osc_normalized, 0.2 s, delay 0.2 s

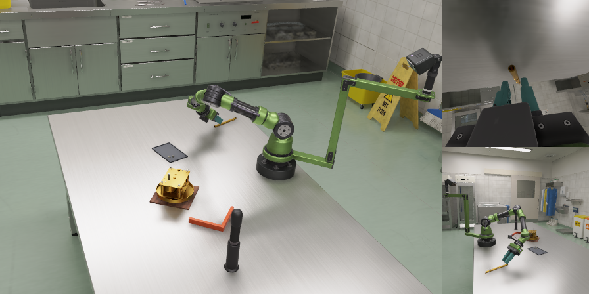R -256 -375 39, -70 31 -64, -40 -92 1, 22. Camera 1715 333 1079, -82 -28 -50, -36 93 7

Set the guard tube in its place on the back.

[-0.061, 0.029, -0.045, 0.000, 0.000, 0.000, 0.52]
